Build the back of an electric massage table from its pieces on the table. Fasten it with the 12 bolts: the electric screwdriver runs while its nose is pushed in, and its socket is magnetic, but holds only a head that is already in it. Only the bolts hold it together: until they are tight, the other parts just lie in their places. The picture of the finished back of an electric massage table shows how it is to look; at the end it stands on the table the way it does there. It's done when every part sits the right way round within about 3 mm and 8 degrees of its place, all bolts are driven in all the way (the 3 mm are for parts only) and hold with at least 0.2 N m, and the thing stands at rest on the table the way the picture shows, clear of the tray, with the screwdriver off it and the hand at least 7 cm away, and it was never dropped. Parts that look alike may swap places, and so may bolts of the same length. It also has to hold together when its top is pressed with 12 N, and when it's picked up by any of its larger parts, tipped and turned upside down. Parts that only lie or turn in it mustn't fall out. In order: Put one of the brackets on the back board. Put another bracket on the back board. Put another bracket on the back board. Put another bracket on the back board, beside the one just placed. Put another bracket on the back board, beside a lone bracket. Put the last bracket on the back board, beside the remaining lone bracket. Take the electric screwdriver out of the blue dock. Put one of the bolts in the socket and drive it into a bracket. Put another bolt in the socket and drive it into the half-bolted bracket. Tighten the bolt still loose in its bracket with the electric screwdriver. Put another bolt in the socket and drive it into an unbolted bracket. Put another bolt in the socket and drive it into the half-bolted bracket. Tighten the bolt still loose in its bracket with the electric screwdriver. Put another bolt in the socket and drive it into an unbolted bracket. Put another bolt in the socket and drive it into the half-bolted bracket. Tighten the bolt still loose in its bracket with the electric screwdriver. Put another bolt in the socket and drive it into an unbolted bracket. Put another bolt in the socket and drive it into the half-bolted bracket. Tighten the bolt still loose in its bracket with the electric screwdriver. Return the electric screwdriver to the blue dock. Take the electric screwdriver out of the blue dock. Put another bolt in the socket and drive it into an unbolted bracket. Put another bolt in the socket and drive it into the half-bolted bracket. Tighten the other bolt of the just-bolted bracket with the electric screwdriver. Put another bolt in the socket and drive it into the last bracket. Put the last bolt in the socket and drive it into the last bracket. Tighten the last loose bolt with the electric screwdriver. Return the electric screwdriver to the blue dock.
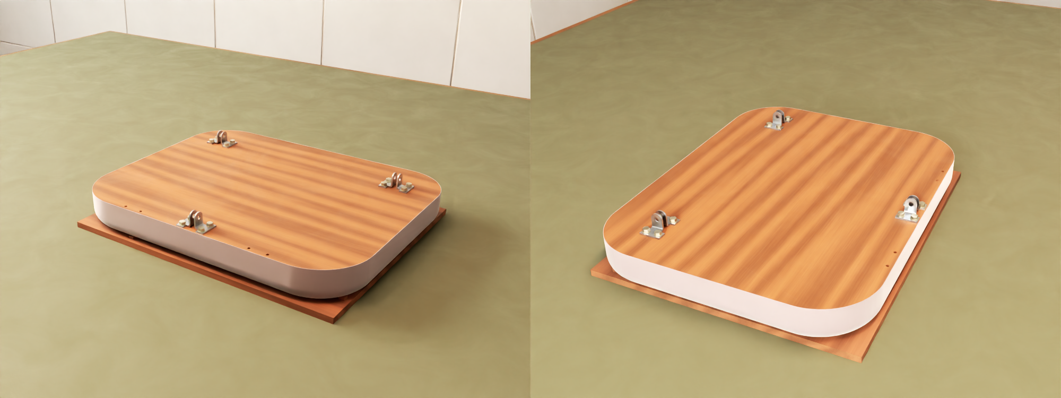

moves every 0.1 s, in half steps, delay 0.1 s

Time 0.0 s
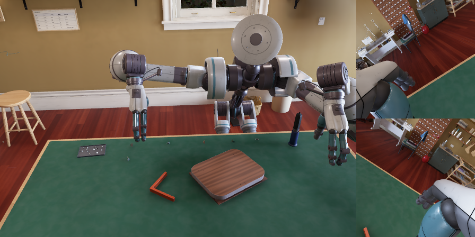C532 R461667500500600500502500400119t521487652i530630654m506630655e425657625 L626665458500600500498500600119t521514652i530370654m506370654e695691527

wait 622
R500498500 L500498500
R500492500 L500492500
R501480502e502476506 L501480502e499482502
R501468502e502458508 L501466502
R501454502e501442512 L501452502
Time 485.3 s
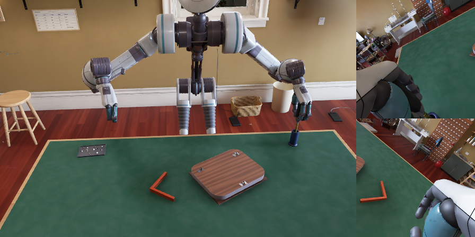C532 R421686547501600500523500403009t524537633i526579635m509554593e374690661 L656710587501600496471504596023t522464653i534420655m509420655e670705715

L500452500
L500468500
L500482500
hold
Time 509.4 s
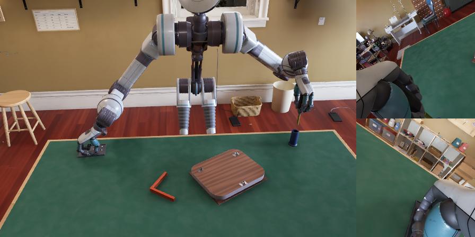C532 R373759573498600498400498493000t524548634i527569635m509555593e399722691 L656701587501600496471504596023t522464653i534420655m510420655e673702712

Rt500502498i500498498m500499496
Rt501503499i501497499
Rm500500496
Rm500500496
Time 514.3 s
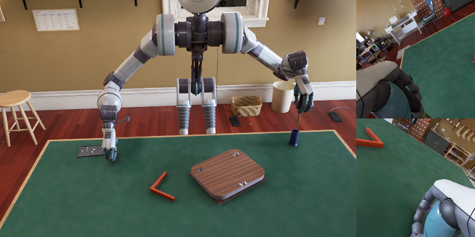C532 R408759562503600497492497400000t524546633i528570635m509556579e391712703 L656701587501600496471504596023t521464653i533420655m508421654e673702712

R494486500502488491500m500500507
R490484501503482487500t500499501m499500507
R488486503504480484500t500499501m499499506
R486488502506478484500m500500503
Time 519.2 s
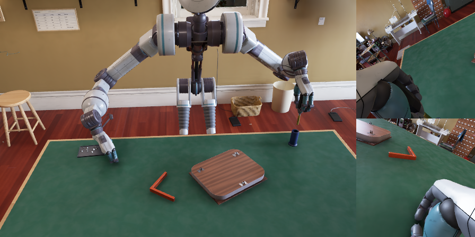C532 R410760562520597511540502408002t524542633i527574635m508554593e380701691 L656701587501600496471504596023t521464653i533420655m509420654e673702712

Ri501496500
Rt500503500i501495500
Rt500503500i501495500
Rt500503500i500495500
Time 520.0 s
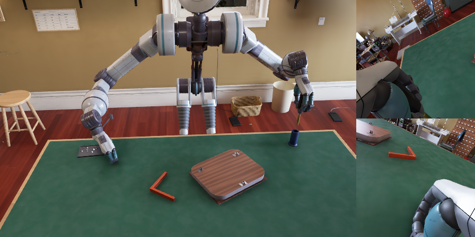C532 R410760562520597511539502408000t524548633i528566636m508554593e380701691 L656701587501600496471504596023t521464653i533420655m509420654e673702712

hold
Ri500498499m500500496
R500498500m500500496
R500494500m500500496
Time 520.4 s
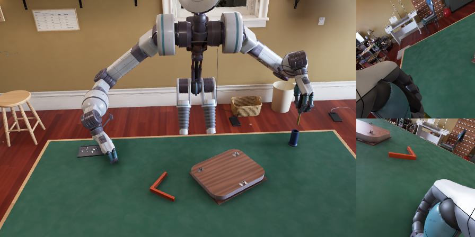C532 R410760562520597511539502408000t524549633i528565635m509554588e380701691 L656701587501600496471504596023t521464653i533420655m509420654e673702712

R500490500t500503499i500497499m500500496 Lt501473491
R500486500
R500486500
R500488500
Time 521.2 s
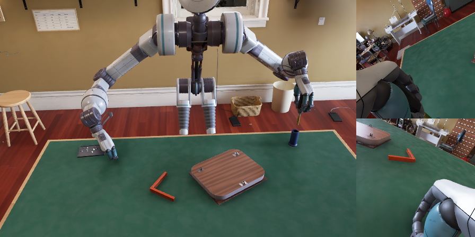C532 R410756562520597511539502408000t524549633i528564635m509555583e379700691 L656701587501600496471504596023t521464653i533420655m509420654e673702712

hold
Re481474497
hold
hold
hold
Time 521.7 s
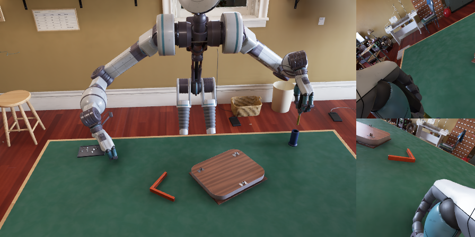C532 R410756562520597511540502408000t524549633i528564635m509555583e376696691 L656701587501600496471504596023t521464653i533420655m509420654e673702712

hold
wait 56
R504494499499500502500
R510484497496498507500
R521468492492496515500 L493494498499502502500
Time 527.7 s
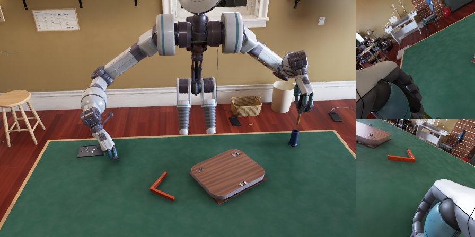C532 R410755562518598510540502408000t524549633i528564635m509555583e376696691 L656701587501600496471504596023t521464653i533420655m509420654e673702712

R532454489485494521500 L484488494499506504500
R543438484480492526500 L465480487498510509500
R551426482477492529500 L449474479497514513500
R554416479475492530500 L431470473497520518500
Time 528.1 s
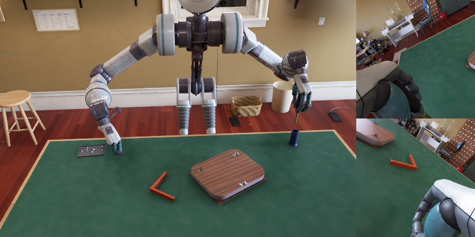C532 R418743558500600498544498410000t524549633i528564635m509555583e374693690 L649697584495600495477504597023t521464653i533420655m509420654e675701708

R557418480475492530500 L419468468495524520500
R556418478472490528500 L411468464493526521500
R556422478472490528500 L407470463493528521500
R555432481472490526500 L405472464495528518500
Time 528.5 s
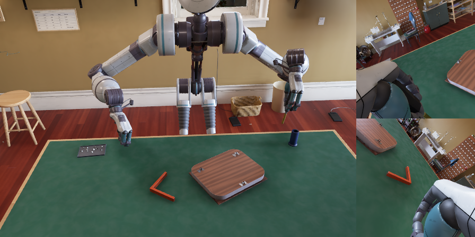C532 R428726553480596479551492414000t524549633i528564635m509555583e373692686 L631692577481598494495505600023t521464653i533421655m509420654e678700697

R555442481472490526500 L407470463494528516500
R554454479470490527500 L407472463494530516500
R554464479470490525500 L405472464494530514500
R553478481470490525500 L405474462493530512500
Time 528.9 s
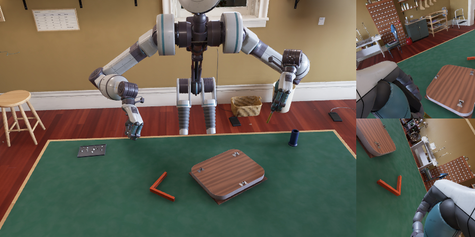C532 R439716548465584459559485420000t524549633i528564635m509555583e377698680 L612686570471596496514508599023t520464653i533421654m509420654e681696683

R553488481468490525500i501497498 L405474462492530510500
R552498479467492524500 L405476462492530510500
R552506479467492524500 L403474462492532508500
R552512479467492524500t501503499 L403474462493532506500
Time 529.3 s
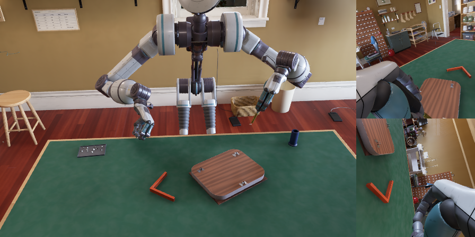C532 R448714543456568442565480427000t524549633i528564635m509555583e384707679 L595682564466594499532513594023t520464653i533421654m509420654e681694669

R552516479467492524500 L402474460493530504500t502473491
R552518477467492524500 L400476461494528502500
R552518477467494524500 L401476463494528500500
R548516479467494524500 L401474463493530498500
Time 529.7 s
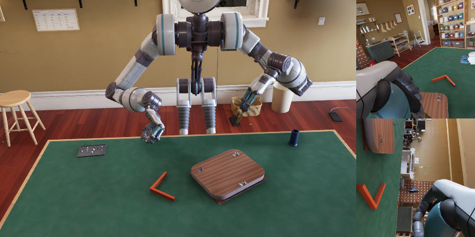C532 R460715537448542426573476436000t524549633i528564635m509555583e401724682 L572677555465594503553517583023t520464653i533421654m509420654e671696641

R545514482470494521500 L399474463493528496500
R538510486476496517500 L398476462494526493500
R528510488480496512500 L398476462493526491500
R516508491488498508500 L399476463493524489500
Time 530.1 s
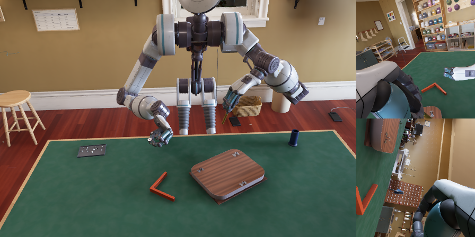C532 R467716534446523419577475441000t524549633i528564635m509555583e412732685 L555673548470595506567517572023t520464653i533421654m509420654e660696624

R507504496493498504500 L399476465492522488500
R502502499 L399478465492520486500
L399478463492520486500
L399480463493518483500
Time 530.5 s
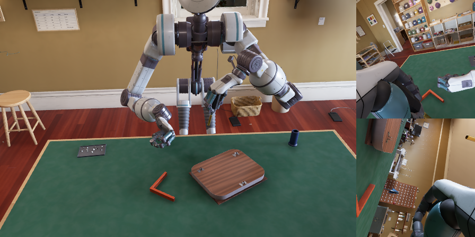C532 R469717533446518418578474443000t524549633i528564635m509555583e418735687 L532669540482598505580512558023t520464653i533421654m509420654e639689598

R500500500 L399482465493516483500
L407488470491514484500
L420492472492512486500
L443494480494508487500
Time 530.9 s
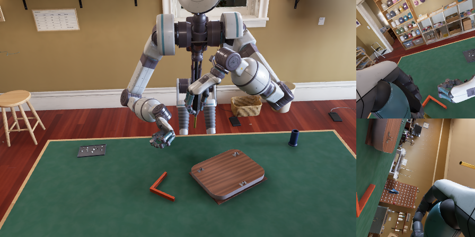C532 R469717533446518418578474443000t524549633i528564635m509555583e418735687 L515667534493600503586505550023t520464653i533421654m509420654e625682587

Ri500497499 L461496488496504493500
L482498495497502497500
L495500497t503473491
Rt501504498 L502498499
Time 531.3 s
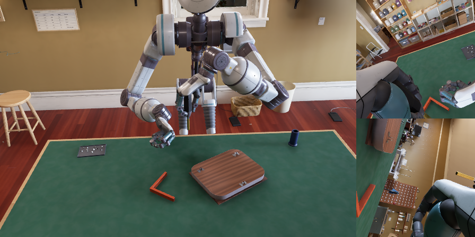C532 R469717533446518418578474443000t524549633i528564635m509554583e418735687 L508667531499600501588501547023t520464653i533421654m509420654e616677581

hold
Re543522519 Le508496500
hold
hold
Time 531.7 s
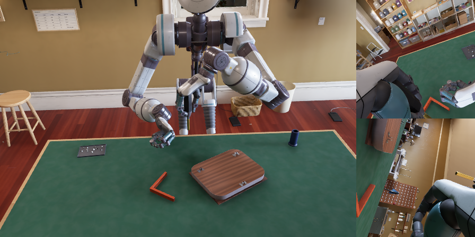C532 R469717533446518418578474443000t524549633i528564635m509554583e423737689 L508667531498600501588501547023t521464653i533421654m509420654e617677581

hold
hold
hold
hold
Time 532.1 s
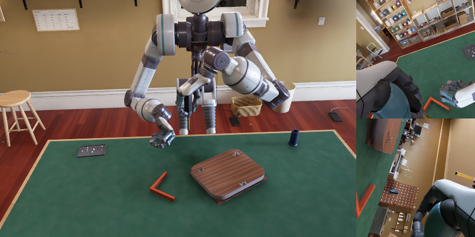C532 R469717533446518418578474443000t524549633i528564635m509554583e423737689 L508667531498600501588501547023t521464653i533421654m509421654e617677581

hold
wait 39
L496494501
L490488501
L475482501
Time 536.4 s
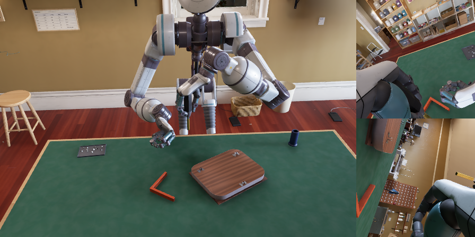C532 R469717533446518418578474443000t524549633i528564635m509554583e423737689 L507666531498600501588501547023t521464653i533421654m509421654e616677580

L455480502
L433482504
L412486505498500501500
L404498506
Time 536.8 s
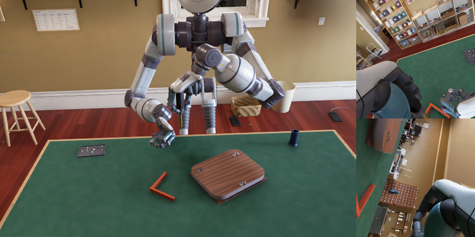C532 R469717533446518418578474443000t524549633i528564635m509554583e423737689 L495663532498600501588501547023t521464653i533421654m509421654e606673576

L402514506i498513496
L409532502
L422552503
L438566502
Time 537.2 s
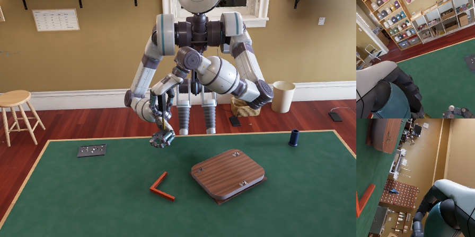C532 R469717533446518418578474443000t524549633i528564635m509554583e423737689 L476669532498600501588501547023t521464653i533421654m509421654e592674574

L455570502
L471562500
L485546500
L492530502
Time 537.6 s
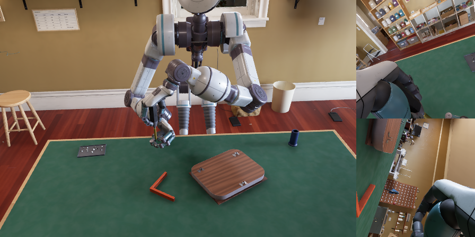C532 R469717533446518418578474443000t524549633i528564635m509554583e423737689 L469682533498600501588501547023t521464653i533421654m509421654e588681577

L498512501
hold
hold
hold
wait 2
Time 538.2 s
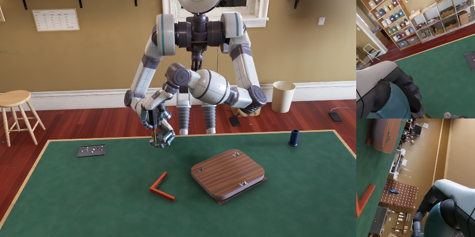C532 R469717533446518418578474443000t524549633i528564635m509554583e423737689 L469684532498600500588502547023t521464653i533421654m509421654e588682578

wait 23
Lm500513495
hold
hold
hold
hold
hold
hold
hold
hold
hold
L499498502500506500500
L499498502500514500500
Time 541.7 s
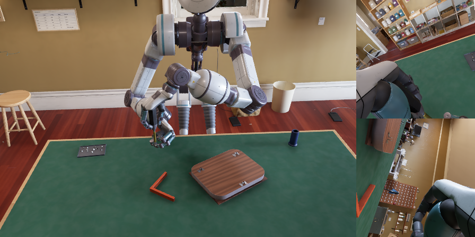C532 R469717533446518418578474443000t524549633i528564635m509554583e423737689 L469684533498600500588502547023t521464653i533421654m509420654e588682578

L499500502500526500500
L499502504500536500500
L499502504501546502500
L499500502502550501500
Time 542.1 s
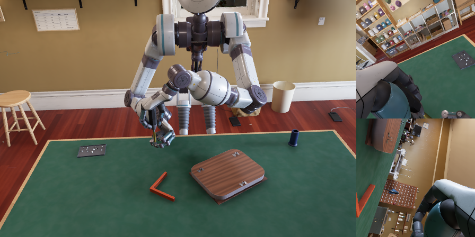C532 R469717533446518418578474443000t524549633i528564635m509554583e423737689 L469684533498600500596502528023t521464653i533421654m509420654e588681577

L498500501502548499500
L498500501502540499500
L501500502502528499500
L501500502500516500500
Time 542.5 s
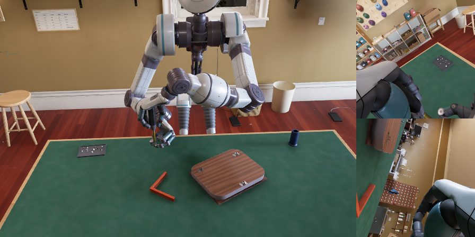C532 R469717533446518418578474443000t524549633i528564635m509554583e423737689 L468685533498600502600502497023t521464653i533421654m509420654e585679576

L501498502500508500500
hold
hold
hold
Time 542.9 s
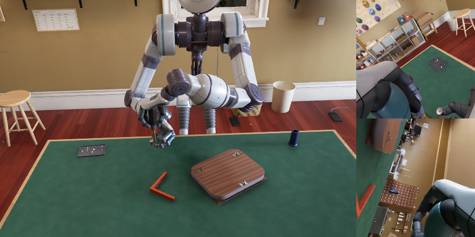C532 R469717533446518418578474443000t524549633i528564635m509554583e423737689 L469685534498600502600502492023t521464653i533421654m509420654e584678576

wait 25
Lt503473491
hold
hold
hold
hold
hold
Ri500498499
hold
L500498500
L500502500
L502506499
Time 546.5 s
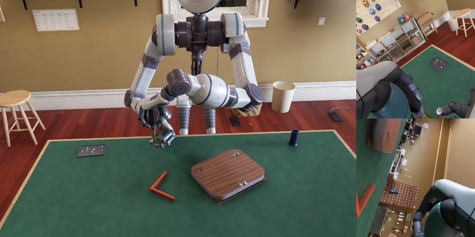C532 R469717533446518418578474443000t524549633i528564635m509554583e423737689 L469685534498600502600502492023t521464653i533421654m509420654e584678576

L504510499
L504512501
R500498500 L502510501
L500506500
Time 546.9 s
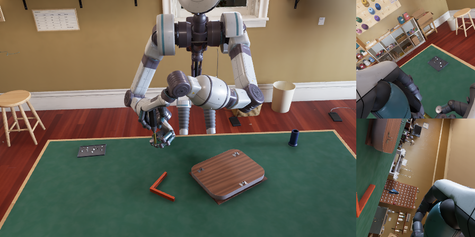C532 R469717533446518418578474443000t524549633i528564635m509554583e423737689 L469688534498600502600502492023t521464653i533421654m509420654e585680576

L500502500
L500502500
L500502500
L500500500
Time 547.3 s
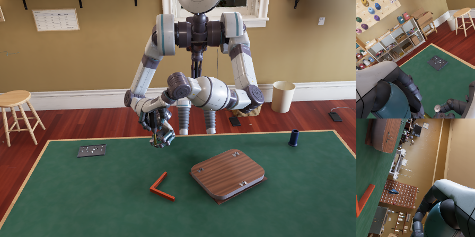C532 R469717533446518418578474443000t524549633i528564635m509554583e423737689 L469689534498600502600502492023t521464653i533421654m509420654e585680577

L501500502500494500500
L502498501500488500500
L502498501498486501500
L501498502498488501500
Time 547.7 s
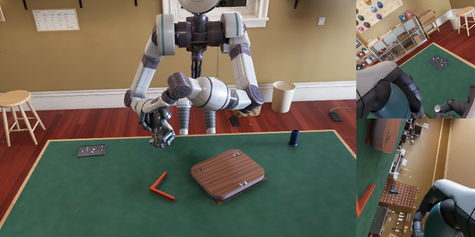C532 R469717533446518418578474443000t524549633i528564635m509554583e423737689 L469689534498600502600502496023t521464653i533421654m509420654e585681577

L499498502500498500500
L498500501500510500500
L498500499500520500500
L499500498500524500500
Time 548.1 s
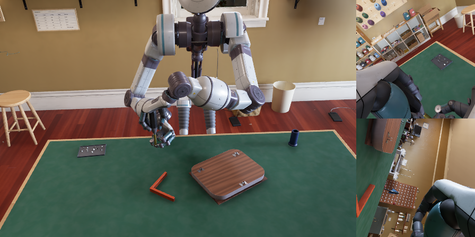C532 R469717533446518418578474443000t524549633i528564635m509554583e423737689 L469689534498600501600502496023t521464653i533421654m509420654e585681577

L499498498500522500500
L501498498500516500500
L502498499500504500500
L502498501500492500500
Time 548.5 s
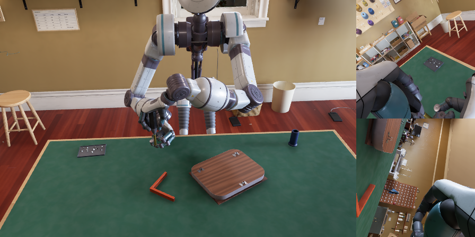C532 R469717533446518418578474443000t524549633i528564635m509554583e423737689 L469689533498600502598502483023t521464653i533421654m509420654e583680576

L501500502500486500500
L501498502500486500500
hold
L498496501
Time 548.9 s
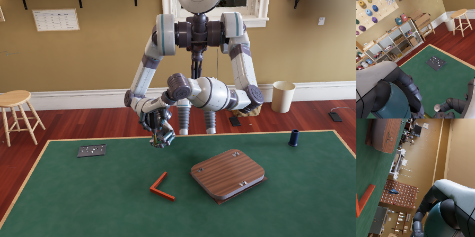C532 R469717533446518418578474443000t524549633i528564635m509554583e423737689 L469689534498600502600502491023t521464653i533421654m509420654e585681577

L498494501
L500490500
L500486500
Ri501497498 L498482501
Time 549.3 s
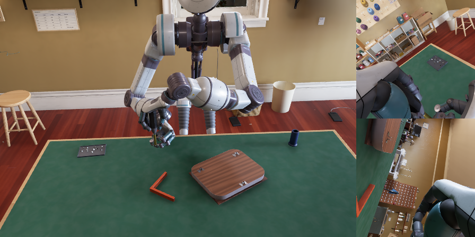C532 R469717533446518418578474443000t524549633i528564635m509554583e423737689 L469689534498600502600502491023t521464653i533421654m509420654e584680577

Ri500498499 L498482501
L498482499
Ri500498499 L498484499
Rm500500499 L498488499
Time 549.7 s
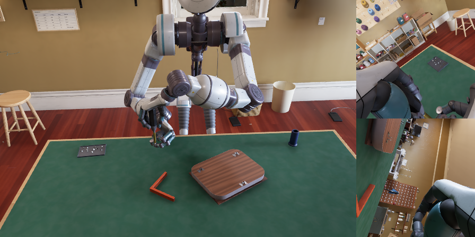C532 R469717533446518418578474443000t524550633i528563635m509554583e423737689 L469686533498600502600502491023t521464653i533421654m509420654e584679576

hold
Rm500501499
Rm500501499
hold
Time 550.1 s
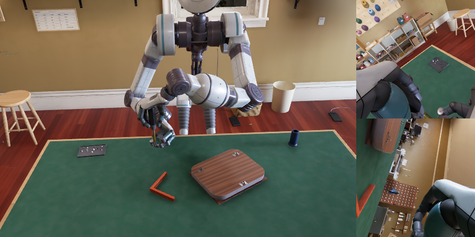C532 R469717533446518418578474443000t524550633i528563635m509555582e423737689 L468684533498600502600502491023t521464653i533421654m509420654e583678575

Rm500500499 Le464540518
hold
hold
hold
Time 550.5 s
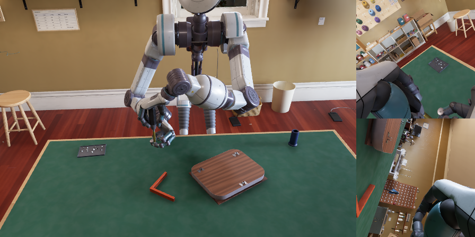C532 R469717533446518418578474443000t524550633i528563635m509555581e423737689 L468685533498600502600502491023t521464653i533421654m509420654e579683578

hold
hold
hold
hold
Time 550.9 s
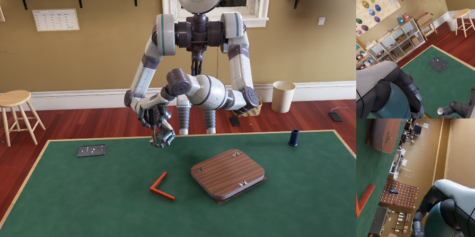C532 R469717533446518418578474443000t524550633i528563635m509555581e423737689 L469684533498600502600502491023t521464653i533421654m509420654e579683578

hold
hold
hold
hold
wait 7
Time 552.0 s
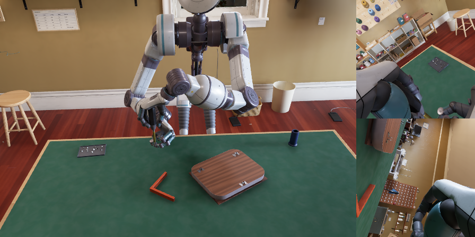C532 R469717533446518418578474443000t524550633i528563635m509555581e423737689 L469684533498600502600502491023t521464653i533421654m509420654e579683578

hold
hold
hold
hold
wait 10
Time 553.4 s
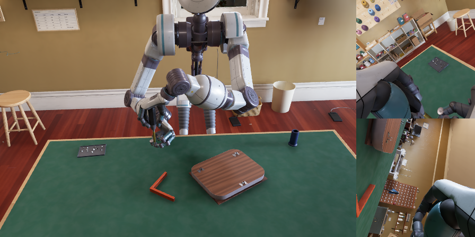C532 R469717533446518418578474443000t524550633i528563635m509555581e423737689 L469684533498600502600502491023t521464653i533421654m509420654e579683578

hold
hold
hold
hold
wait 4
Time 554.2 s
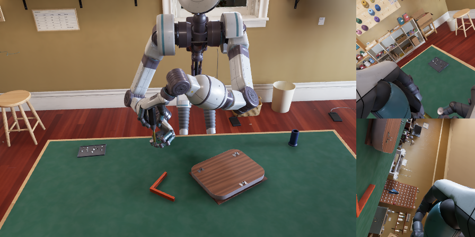C532 R469717533446518418578474443000t524550633i528563635m509555581e423737689 L469684533498600502600502491023t521464653i533421654m509420654e579683578

hold
hold
hold
hold
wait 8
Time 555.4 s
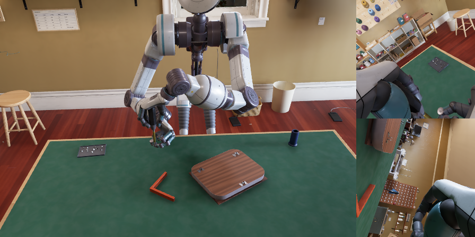C532 R469717533446518418578474443000t524550633i528563635m509555581e423737689 L469684533498600502600502491023t521464653i533421654m509420654e579683578

hold
hold
hold
hold
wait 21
